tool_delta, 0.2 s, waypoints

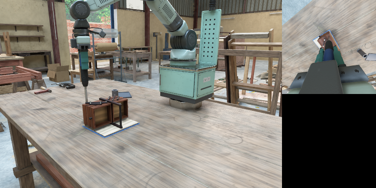R -247 110 892, 0 100 -1, -43 1 90, 31. Camera 389, 0 26 97, 100 1 0

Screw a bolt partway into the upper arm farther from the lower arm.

R500500495500500502469
